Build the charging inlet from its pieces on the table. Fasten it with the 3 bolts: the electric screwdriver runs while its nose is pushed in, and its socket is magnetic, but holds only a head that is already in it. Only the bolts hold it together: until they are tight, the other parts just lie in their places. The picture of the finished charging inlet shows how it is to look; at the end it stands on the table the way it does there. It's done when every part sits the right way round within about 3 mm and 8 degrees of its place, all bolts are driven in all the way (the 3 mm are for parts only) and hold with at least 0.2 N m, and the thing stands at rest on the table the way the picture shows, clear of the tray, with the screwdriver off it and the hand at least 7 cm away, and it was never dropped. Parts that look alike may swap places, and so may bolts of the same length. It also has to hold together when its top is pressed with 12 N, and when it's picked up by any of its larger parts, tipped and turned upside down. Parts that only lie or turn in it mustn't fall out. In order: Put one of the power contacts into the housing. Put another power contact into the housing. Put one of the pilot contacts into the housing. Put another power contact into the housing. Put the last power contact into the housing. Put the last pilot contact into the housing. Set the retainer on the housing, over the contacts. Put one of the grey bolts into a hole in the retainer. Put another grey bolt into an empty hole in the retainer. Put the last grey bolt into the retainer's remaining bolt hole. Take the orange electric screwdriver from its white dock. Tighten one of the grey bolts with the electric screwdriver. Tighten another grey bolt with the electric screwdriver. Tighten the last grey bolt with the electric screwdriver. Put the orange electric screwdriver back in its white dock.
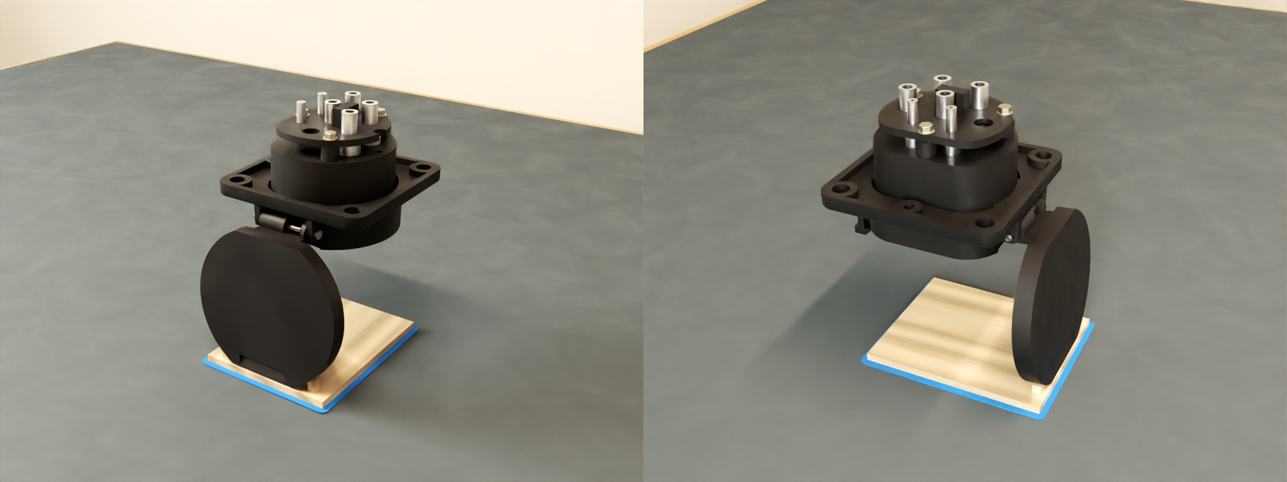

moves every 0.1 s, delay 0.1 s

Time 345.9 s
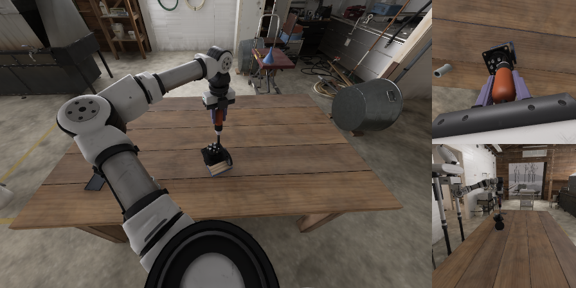C548 R504598375500600500592500539034e441547311

hold
hold
hold
hold
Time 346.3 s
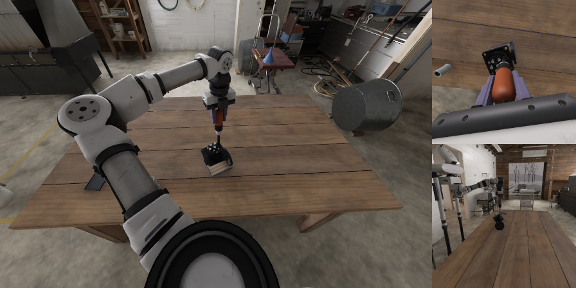C548 R505599375500600500592500539034e441547312

hold
hold
hold
hold
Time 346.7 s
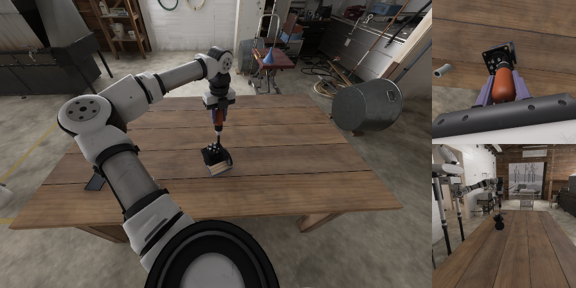C548 R505599375500600500592500539034e441547312

hold
hold
hold
hold
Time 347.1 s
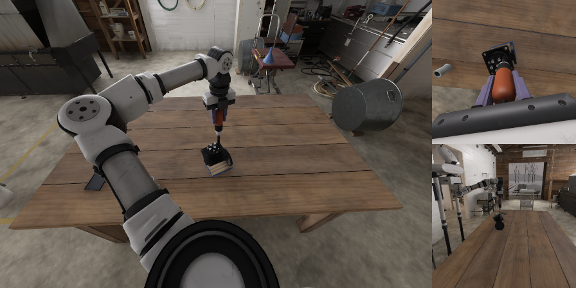C548 R504599375500600500592500540034e441547312

hold
hold
hold
R500502500
R500497500
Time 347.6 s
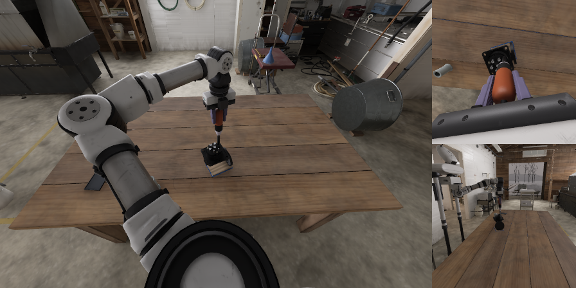C548 R504599375500600500592500539034e441547312

R500490500
R500483500
R497477498
R485482492
